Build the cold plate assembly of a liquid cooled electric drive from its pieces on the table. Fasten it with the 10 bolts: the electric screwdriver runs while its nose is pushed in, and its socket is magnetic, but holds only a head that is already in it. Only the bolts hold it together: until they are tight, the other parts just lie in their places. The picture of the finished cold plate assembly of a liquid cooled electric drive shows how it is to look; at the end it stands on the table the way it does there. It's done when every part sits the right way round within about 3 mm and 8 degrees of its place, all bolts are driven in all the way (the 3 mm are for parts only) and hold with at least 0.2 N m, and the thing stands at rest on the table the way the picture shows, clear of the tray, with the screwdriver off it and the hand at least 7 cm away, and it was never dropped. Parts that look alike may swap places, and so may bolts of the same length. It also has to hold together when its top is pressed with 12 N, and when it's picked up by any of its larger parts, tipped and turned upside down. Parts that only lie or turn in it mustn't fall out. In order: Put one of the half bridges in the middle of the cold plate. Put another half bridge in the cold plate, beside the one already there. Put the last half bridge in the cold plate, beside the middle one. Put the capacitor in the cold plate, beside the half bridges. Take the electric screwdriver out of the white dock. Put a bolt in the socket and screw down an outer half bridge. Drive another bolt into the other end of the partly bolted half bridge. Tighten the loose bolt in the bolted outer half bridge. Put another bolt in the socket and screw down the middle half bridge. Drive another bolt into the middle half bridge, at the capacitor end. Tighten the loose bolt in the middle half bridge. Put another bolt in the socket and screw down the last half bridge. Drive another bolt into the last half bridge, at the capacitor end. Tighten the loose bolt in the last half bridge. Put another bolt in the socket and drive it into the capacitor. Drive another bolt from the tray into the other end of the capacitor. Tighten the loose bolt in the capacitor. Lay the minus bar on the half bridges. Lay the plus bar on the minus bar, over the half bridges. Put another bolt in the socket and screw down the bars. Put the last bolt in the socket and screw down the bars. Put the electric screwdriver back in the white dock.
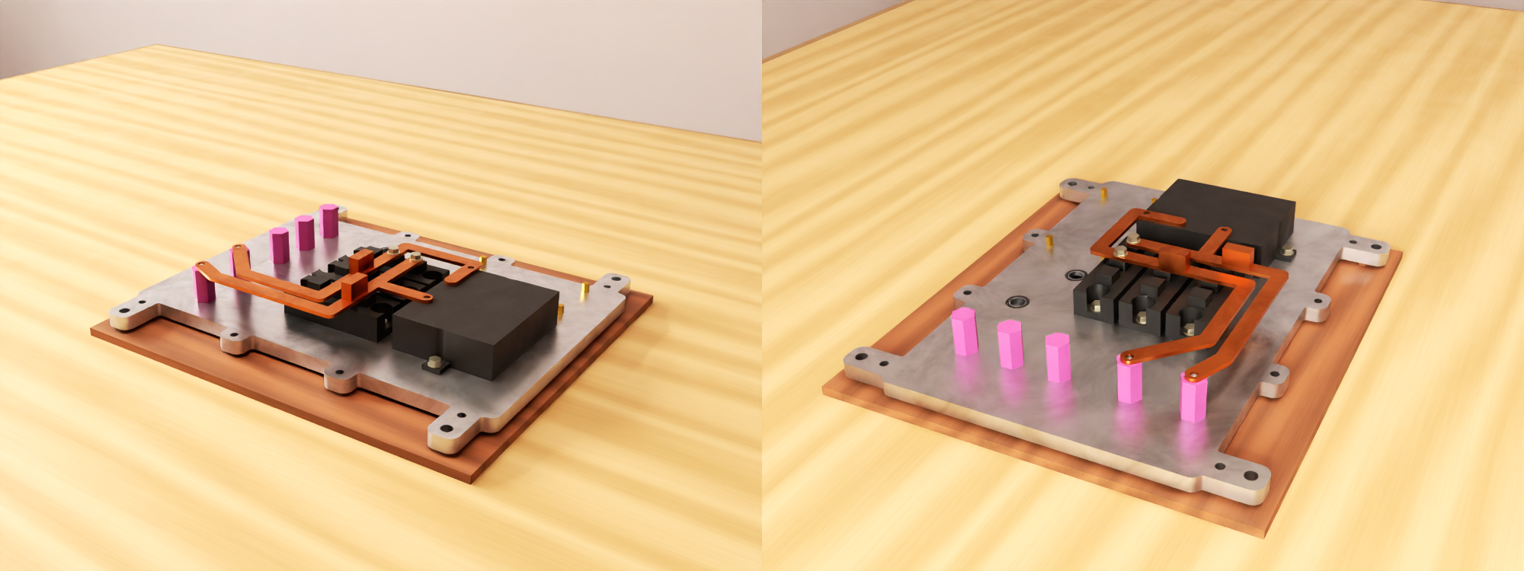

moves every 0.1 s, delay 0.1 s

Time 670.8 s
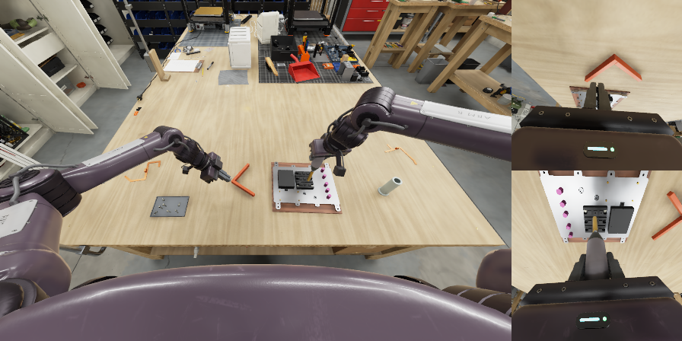C555 R562626350497593536400500491036e619543276 L472656346556583500500500600003e395576286 E500555

R509507498
R502506499
R500503499
R499501498
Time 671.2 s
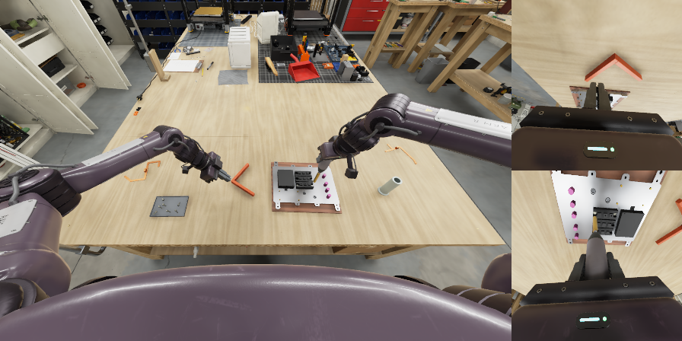C555 R566629351495593536401500488036e620545274 L472656347556583500500500600003e395576286 E500555

R499499498501499500500
hold
R500498499500500500500
R500498499
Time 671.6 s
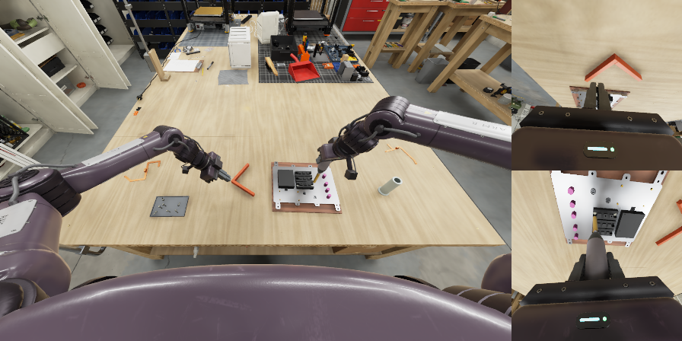C555 R566630350495593537401500487036e620545274 L472656347556583500500500600003e395576286 E500555

hold
hold
hold
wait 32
R499500498
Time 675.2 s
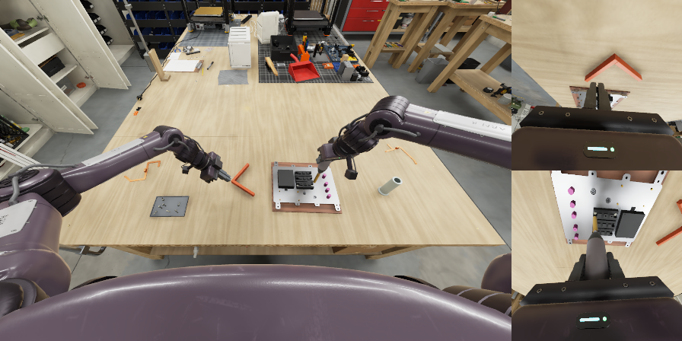C555 R566630350495593537401500487036e620545274 L472656346556583500500500600003e395576286 E500555

R499503499
R500506499
R500507499
R499508498
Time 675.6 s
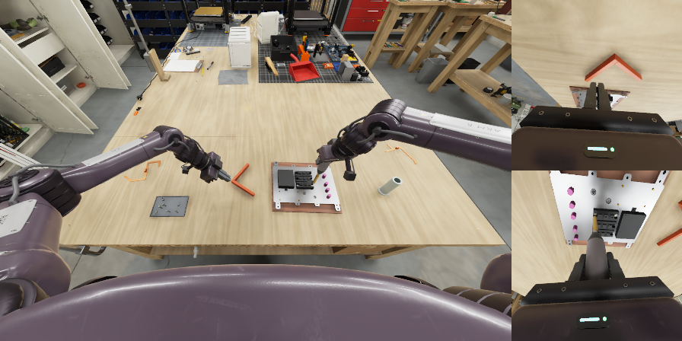C555 R566633351495593537401500487036e620546275 L472656346556583500500500600003e395576286 E500555

R499507498
R500504499
R500502499
R499501499
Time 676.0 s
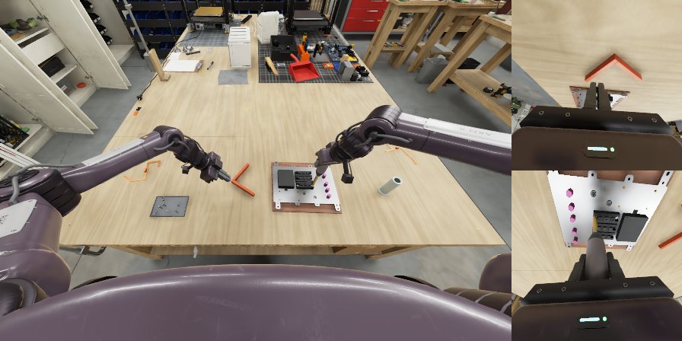C555 R566636351495593537401500487036e620547275 L472656346556583500500500600003e395576286 E500555

hold
R500499500
R500499500
R499499498
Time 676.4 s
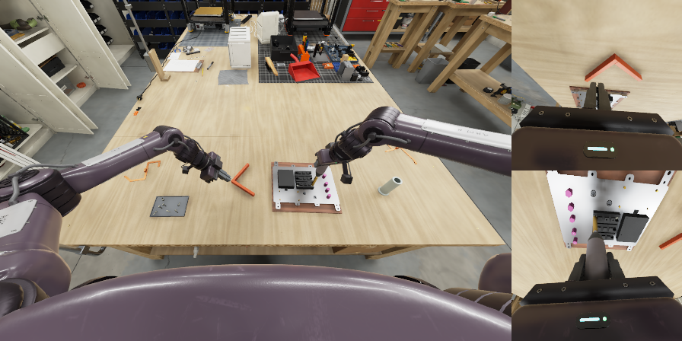C555 R566636351495593536401500487036e619548276 L472656346556583500500500600003e395576286 E500555

hold
R499498497
R500498497
R501499498
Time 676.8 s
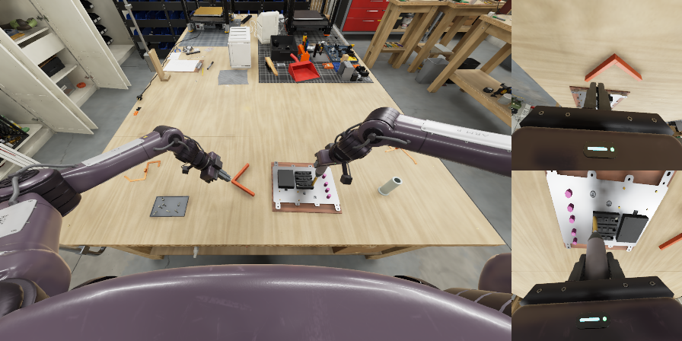C555 R566637350495593537401500487036e620548275 L472656346556583500500500600003e395576286 E500555

R501499500
hold
R498499500
R498501499
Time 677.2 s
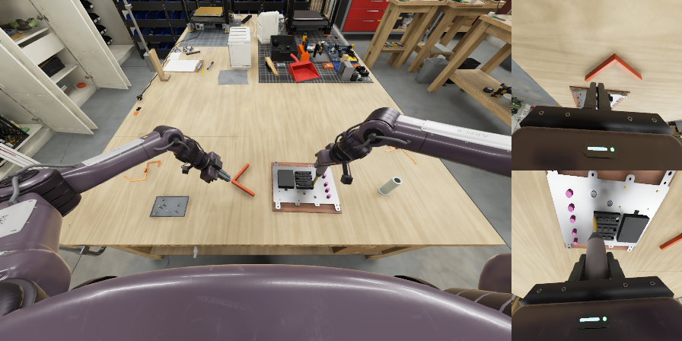C555 R566637351495593537401500487036e619548276 L472656346556583500500500600003e395576286 E500555

R499502498e497498504
Le504499502
R500499498e499500503
R500500500
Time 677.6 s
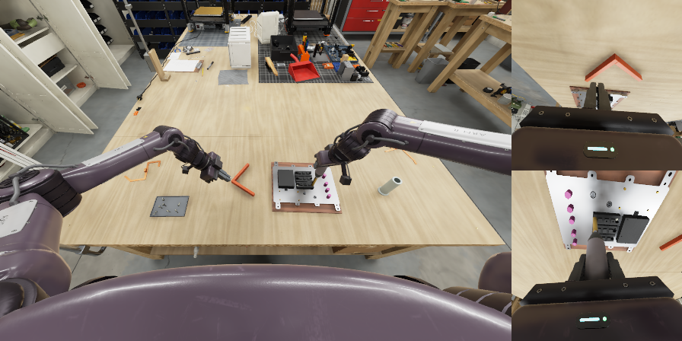C555 R566639351495593536401500487036e619548276 L473657347556583500500500600003e395577286 E500555

R500501499
hold
R499500498
R500500497
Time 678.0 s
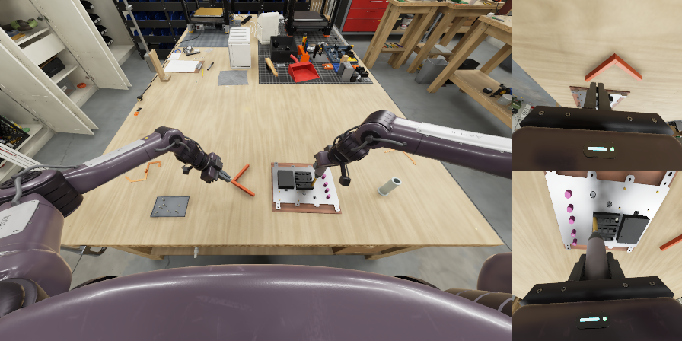C555 R565639351495593537401500487036e619549276 L473657347556583500500500600003e395577286 E500555

R501500498
R502500499
R502500500
R501500501
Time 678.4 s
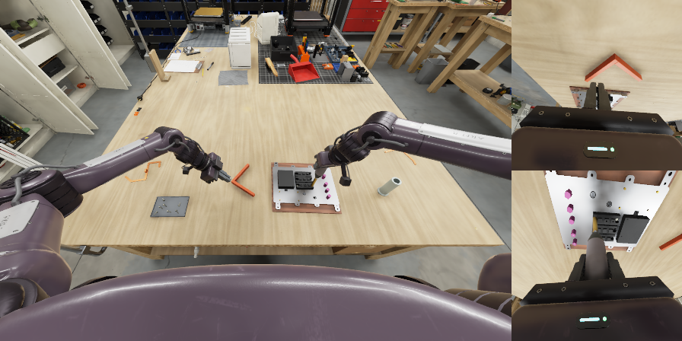C555 R566639351494593537401499487036e620549276 L473657347556583500500500600003e395577286 E500555

R499500501
R499500499
hold
hold
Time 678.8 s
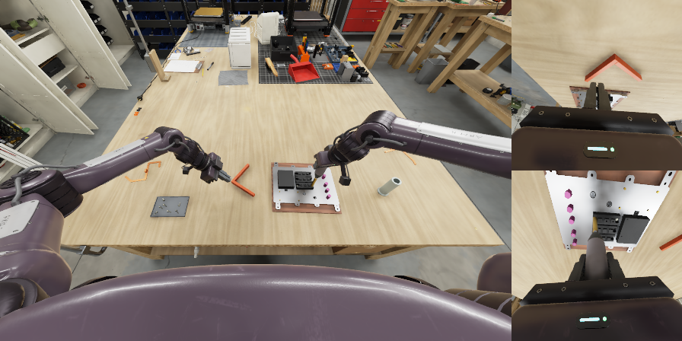C555 R566639351495593536401500487036e619549276 L472657347556583500500500600003e395577286 E500555

R501500498
hold
hold
hold
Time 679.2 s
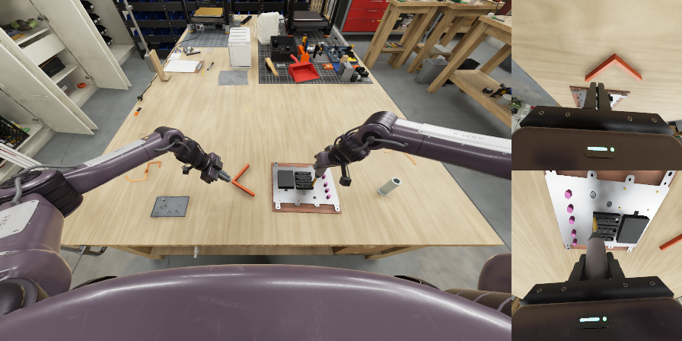C555 R566639351495593537401499487036e620549276 L473657347556583500500500600003e395577286 E500555

hold
hold
R500501499
R500502499
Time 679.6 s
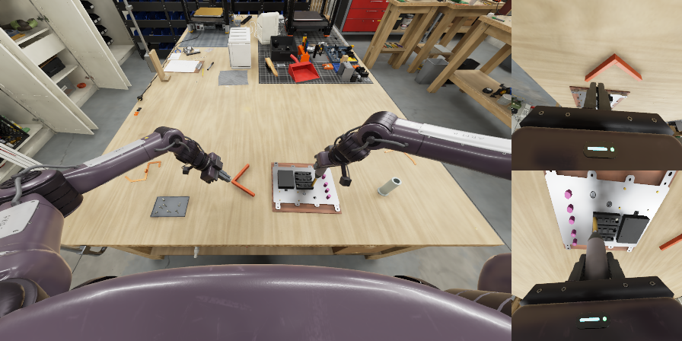C555 R566639351495593537401499487036e620549276 L473657347556583500500500600003e395577286 E500555

R500502500
R500503500
R501504500
R501504500
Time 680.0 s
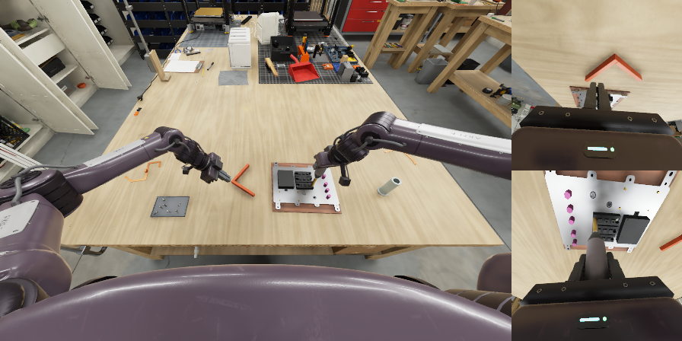C555 R566640351495593536401500487036e619549277 L473657347556583500500500600003e395577287 E500555

hold
R500504499
hold
hold
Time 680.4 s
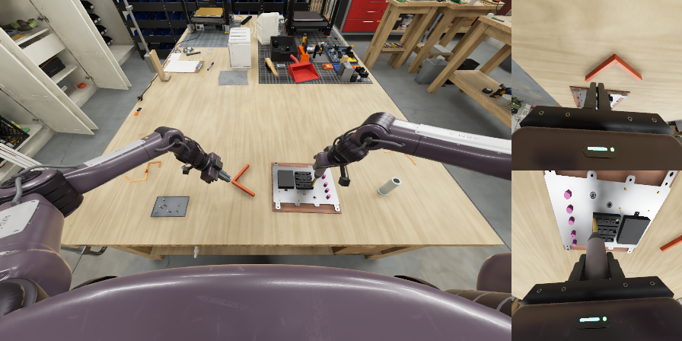C555 R566640351495593536401500487036e619549277 L473657347556583500500500600003e395577287 E500555

hold
R500504499
hold
R501504499
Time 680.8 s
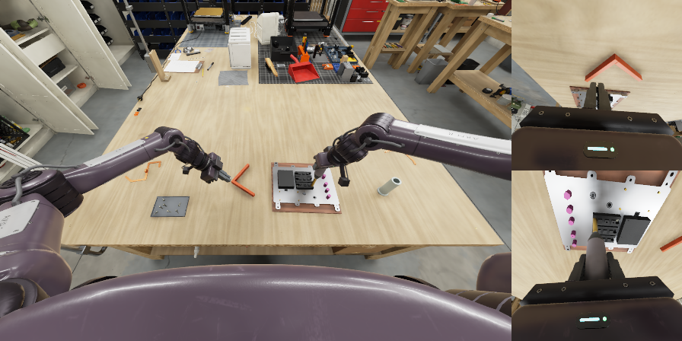C555 R566641351495593537401500487036e619549277 L473657347556583500500500600003e395577287 E500555

R501504499
hold
R500505499
hold
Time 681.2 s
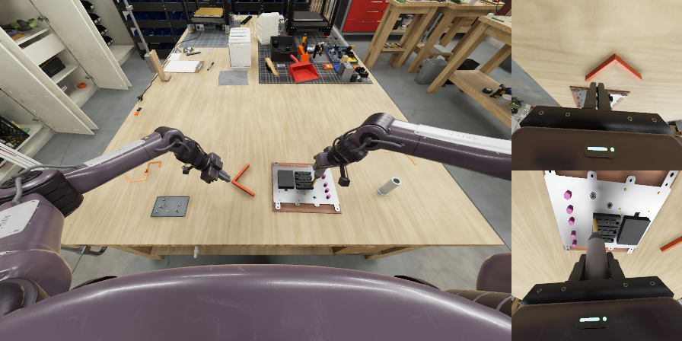C555 R566641351495593536401500486036e619550277 L473657347556583500500500600003e395577287 E500555

hold
R501503499
hold
hold
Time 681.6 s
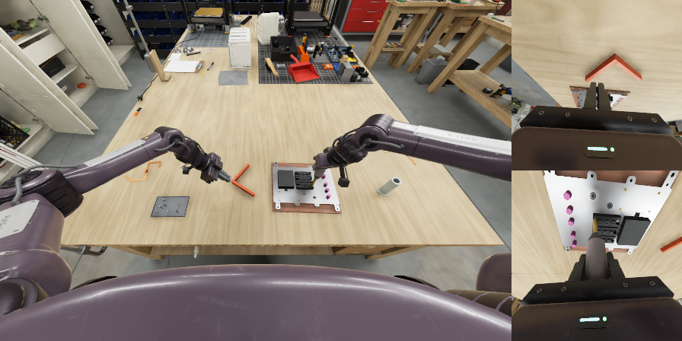C555 R566641351495593537401500487036e619550277 L473657347556583500500500600003e395577287 E500555

hold
hold
hold
R500503499
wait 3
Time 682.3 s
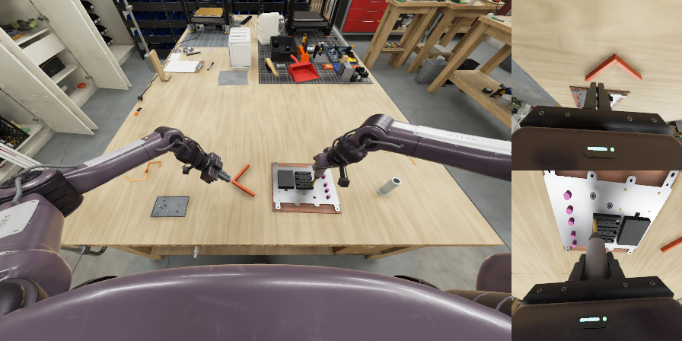C555 R566641351495593537401500487036e619550277 L473657347556583500500500600003e395577287 E500555

R500504499
hold
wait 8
R501503499
R501502499
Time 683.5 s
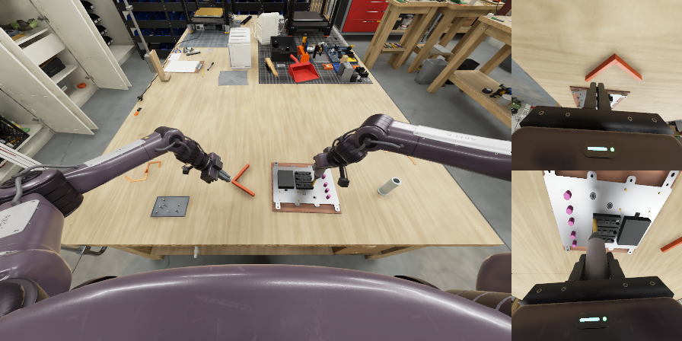C555 R566641351495593537401500487036e619550277 L473657347556583500500500600003e395577287 E500555

R501497499
R501491499
R501482499
R499472499
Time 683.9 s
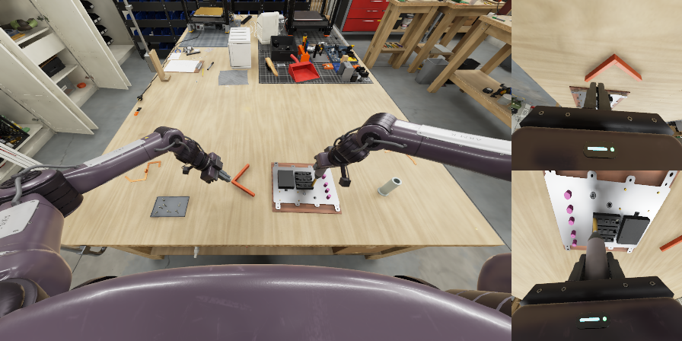C555 R566638350495593536401499487036e620549275 L472657346556583500500500600003e395577286 E500555

R493468499501499502500
R485471499501498505500e500490499
R469478499502495511500 L499500499
R454486499503492516500
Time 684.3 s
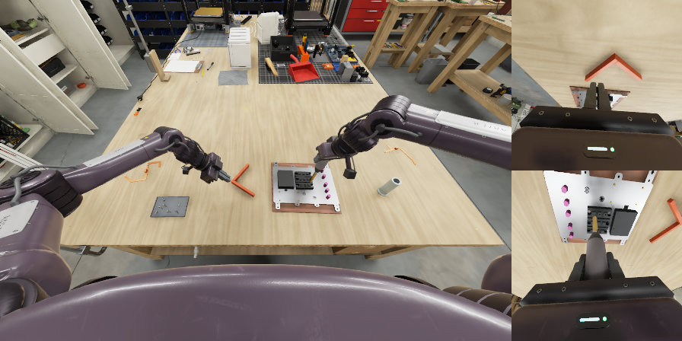C555 R558626351485591538402491483036e621546274 L472657347556583500500500600003e395577286 E500555

R446493498503490520500
R440494498504489522500e498510504
R437495497505489523500
R435495496505489524500
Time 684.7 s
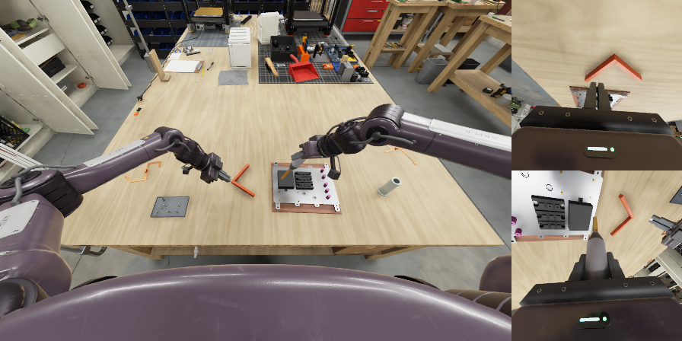C555 R533625350451579538413462467036e620551275 L472658347556583500500500600003e395577286 E500555

R439494496505489523500e491516514
R446494497505490520500 Le502501503
R456496497504493516500
R466499497503495512500
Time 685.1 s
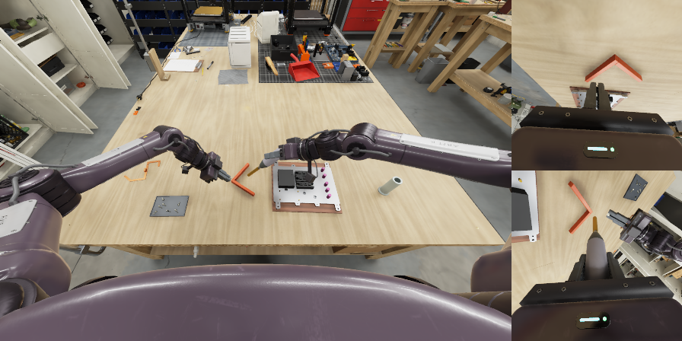C555 R509622349425558533434442452036e616556280 L472657347556583500500500600003e395576286 E500555

R477505497501497507500
R485505498501499503500
R493504498
R497501498
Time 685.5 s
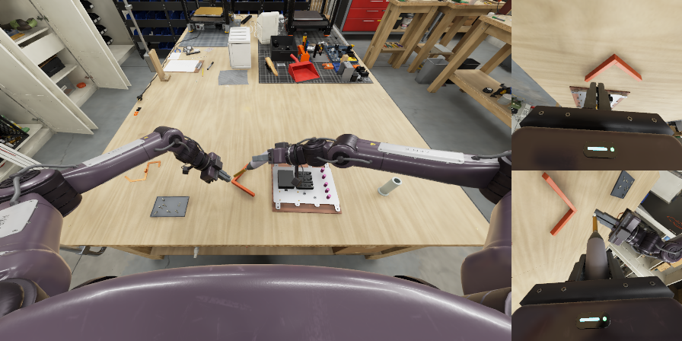C555 R502625349421553532439439450036e613560284 L472657346556583500500500600003e395577286 E500555

hold
R500499499
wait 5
R501498499500500501500
hold
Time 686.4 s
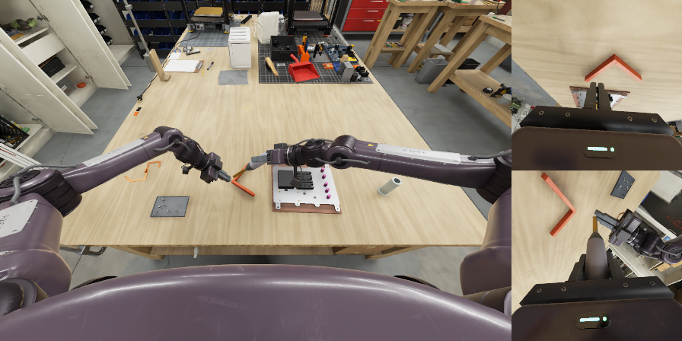C555 R501625349421553532439439450036e613560284 L472657347556583500500500600003e395577286 E500555

hold
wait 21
L501498499
L503497499
L505495498
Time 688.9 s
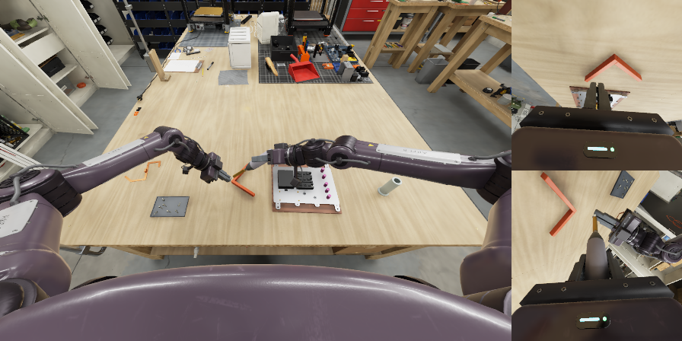C555 R501625349421552532439438450036e613560284 L473657347556583500500500600003e395577286 E500555

L505494498
L504494498
L503495499
L502496499
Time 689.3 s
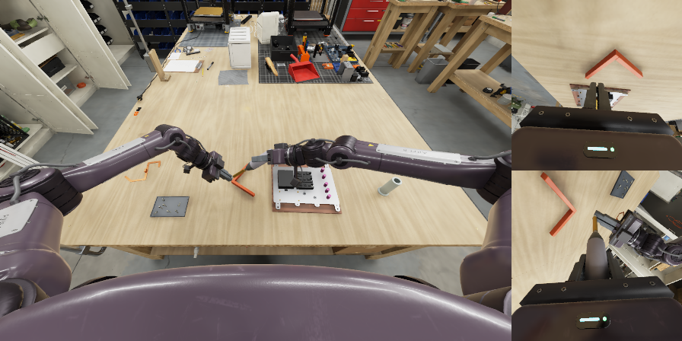C555 R501625349421552532439438450036e613560284 L475655346556583500500500600003e395576287 E500555

hold
L501498499
L501498499
hold
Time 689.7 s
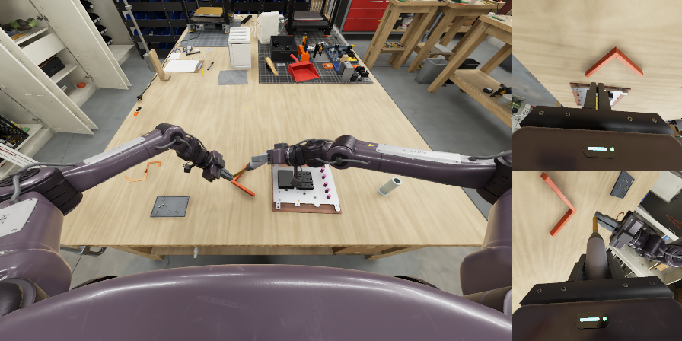C555 R501625349421552532439438450036e613560284 L475654346556583500500500600003e395576287 E500555

L501499498
L501498498
L500497499
L500497500
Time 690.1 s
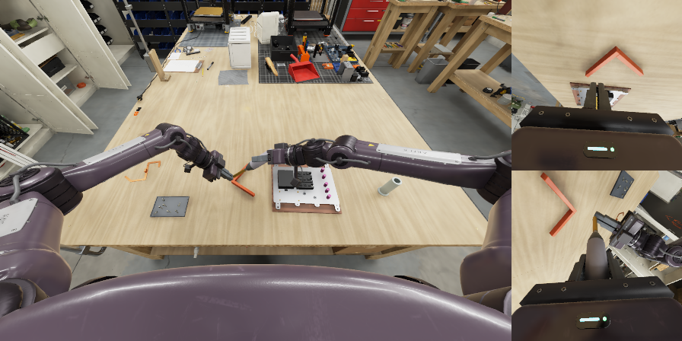C555 R501625349421552532439438450036e613560284 L475654346556583500500500600003e395576287 E500555

L500498501
L502499500
L503500499
L502499498
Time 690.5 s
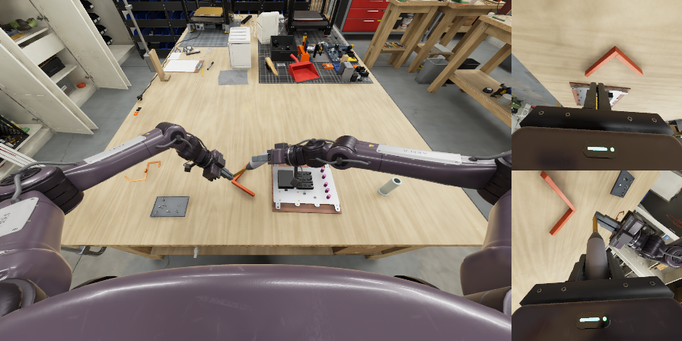C555 R502625349421552532439439450036e613560284 L476654347555583500500500600003e396576287 E500555

L501498496
R498499498 L500497497
L500496499
L502496500
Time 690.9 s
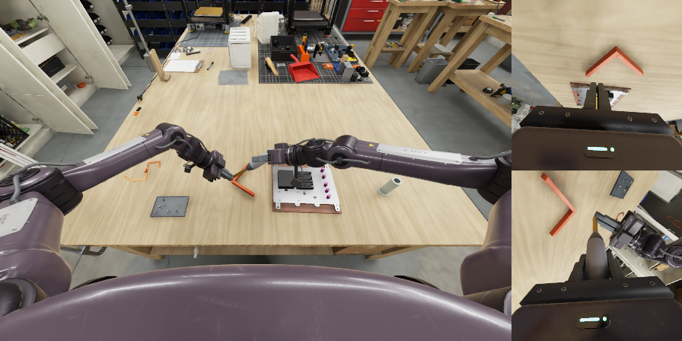C555 R501625349421552532439438450036e613560284 L475654346555583500500500600003e395576287 E500555

L504496500
L505495500
L505494500
L505494499
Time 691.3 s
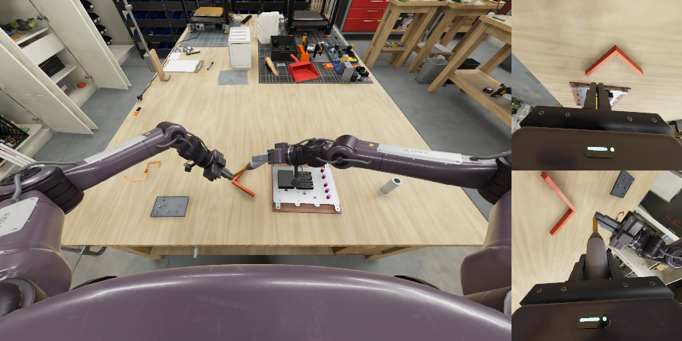C555 R502625349421552532439438450036e613560283 L476653347555584500500500600003e396576288 E500555

hold
hold
hold
L502497499
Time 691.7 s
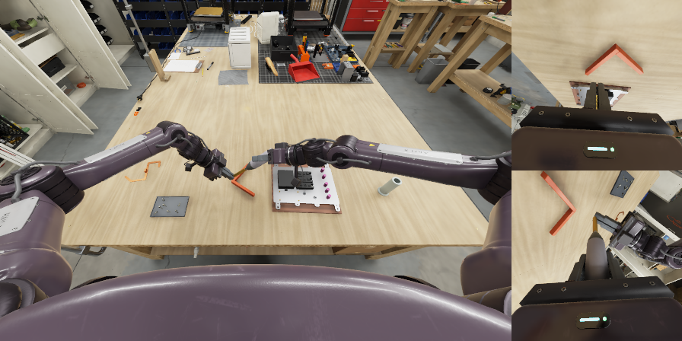C555 R502625349421552532439438450036e613560283 L476653347555584500500500600002e396576288 E500555

L502498499
L500499499
L499500498
L499500498
hold
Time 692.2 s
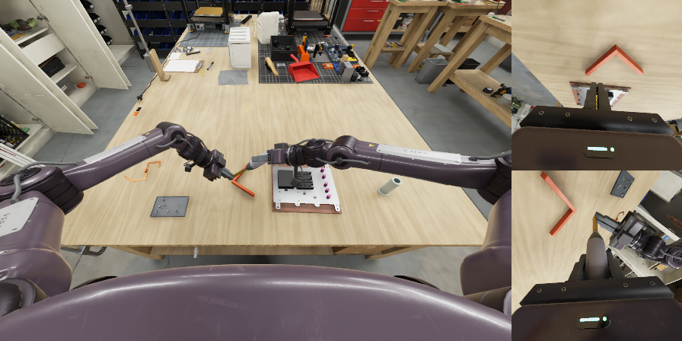C555 R501625349421552532439438450036e613560284 L476653346556583500500500600002e396576287 E500555

hold
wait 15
L500500499500500500514
L500500499500500500513
hold
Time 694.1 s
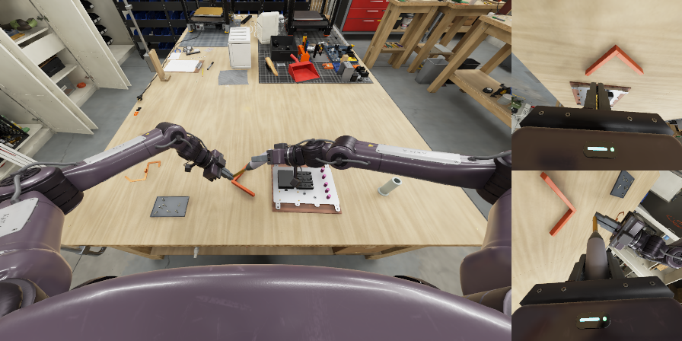C555 R501625349421552532439438450036e613560284 L476653346556583500500500600002e396576287 E500555

hold
R501498499500500500500 L500499498
hold
hold
R500498499
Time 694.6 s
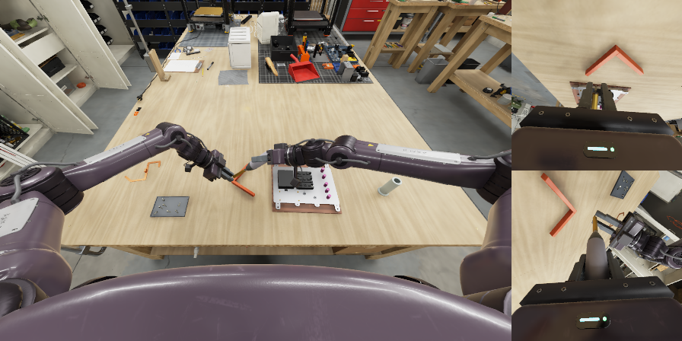C555 R501625349421553532439438450036e613560284 L476653346556583500500500600015e396576287 E500555

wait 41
L500498499
R502497499 L498496499500500500494
R505496499500500499500 L493491498
R511495500500501497500 L486489496501500502500
R523495502499503493500 L477492493501501504500
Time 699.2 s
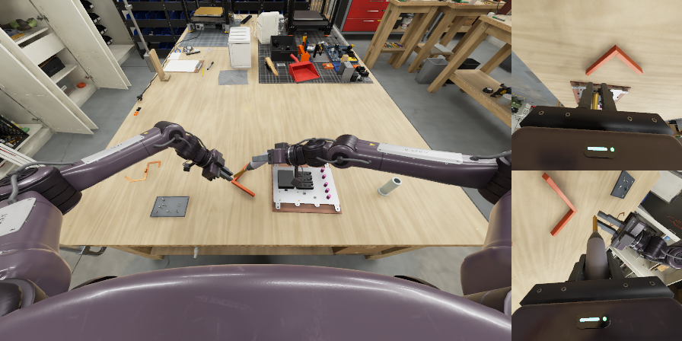C555 R503625349422554532438439450036e614559283 L474651346555583500500500600015e393574286 E500555

R536495504499504488500 L468498489501502507500
R546496507499505484500 L462505484501502509500
R553497508498506482500 L458511482501503511500
R556498508497506481500e505481494 L454515480501504513500
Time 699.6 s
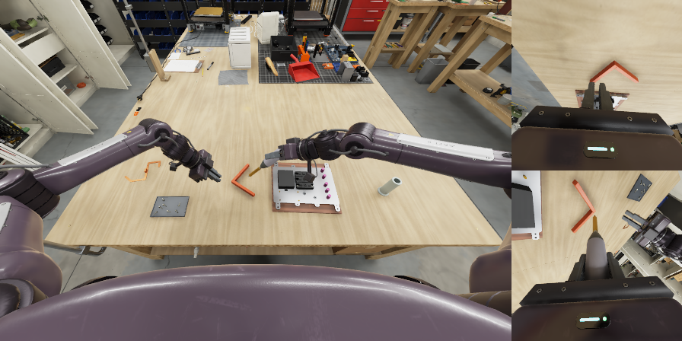C555 R520624352437569535424452456036e618552278 L459652341545589500503498600008e387571280 E500555

R558498508497507480500 L452515480501503513500
R560497508497507478500 L452515479501503513500
R561497507497507478500 L453515477501504513500
R558498507498507480500e496487504 L452514477501504513500
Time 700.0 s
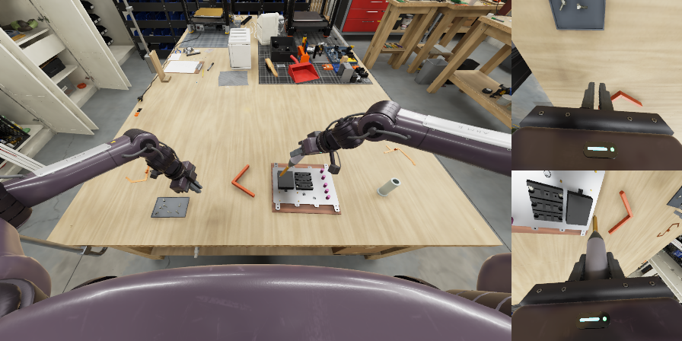C555 R546624356465586537409477466036e619547276 L437660333527596500509498600008e381568272 E500555

R550503506498506482500 L452515477501503513500
R534509504498504487500 L454516479501503512500
R520513502499502493500 L458516481500503511500
R509514500 L467515485500502509500
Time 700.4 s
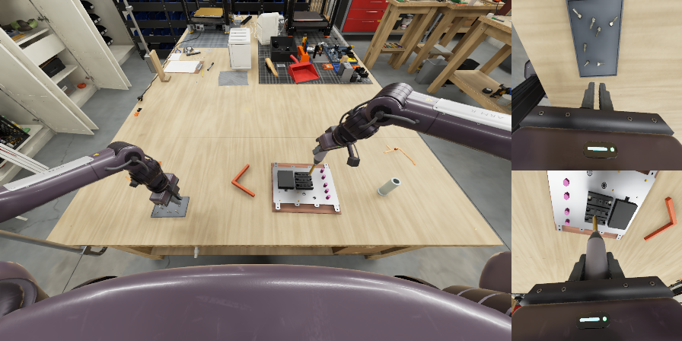C555 R564627359488593535404498474036e618545278 L416667323508600500514499599008e376566265 E500555

R503509499500500499500 L477514489500501506500
R501505498 L489513493500501503500
R500501499 L496511497
L500507499500500501500
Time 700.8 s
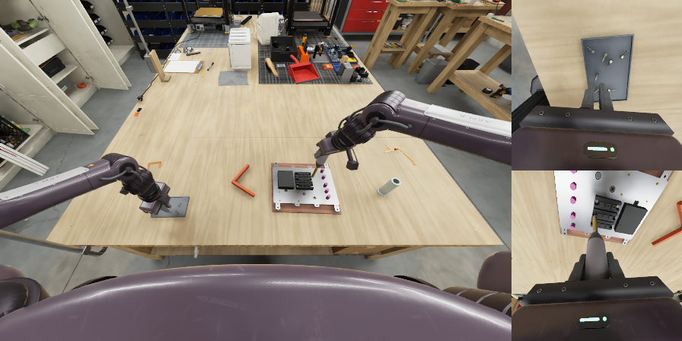C555 R566631359490593535403499474036e618546278 L408673320501600500517500599008e376567263 E500555

L501503499
hold
hold
R500498498
hold
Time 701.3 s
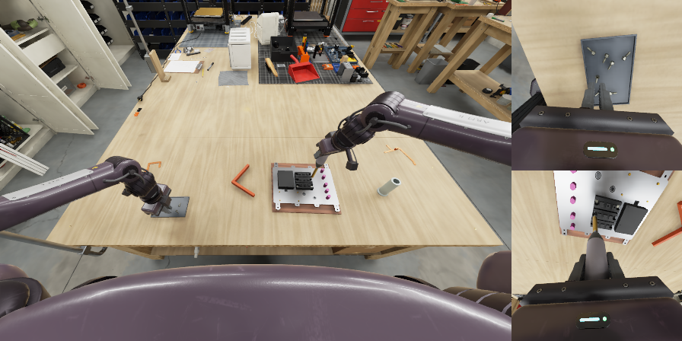C555 R566631359490593535403499474036e618546278 L408675320500600500516500599008e376568264 E500555

hold
hold
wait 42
R501500499 L500501499
R501503499 L500503499
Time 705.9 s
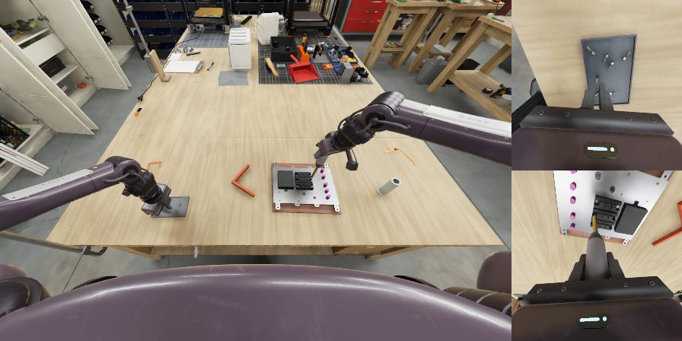C555 R566632359490593535403499474036e618546278 L408675320500600500516500599008e377568264 E500555

R501507498 L501506498
R500509498 L501508499500499500500
R500508498 L500507499
R500505498 L500505499
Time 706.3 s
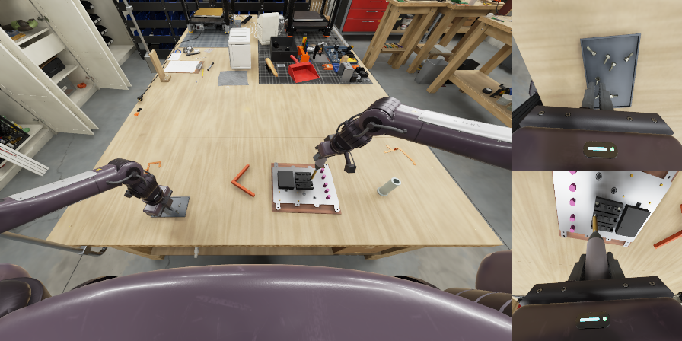C555 R566636359490593535403499474036e618548279 L408678319500600499515501599008e377569265 E500555

R500503498 L500504499
R500501498 L500504498
R500500498 L500503498
R500500498 L500502499501500500492
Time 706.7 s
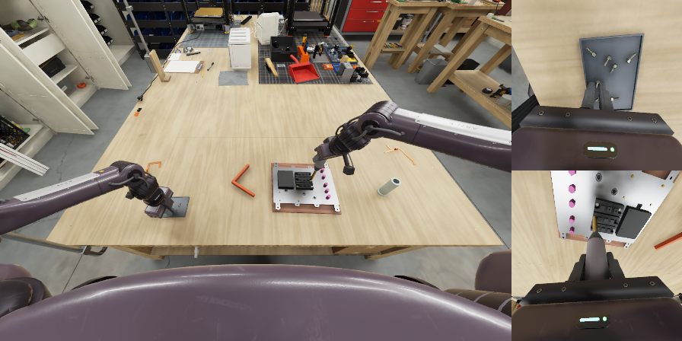C555 R566637359490593535403499474036e618548279 L408680319500600499516501599008e378570265 E500555

R500500499
R500499500
R499498500
R498498499
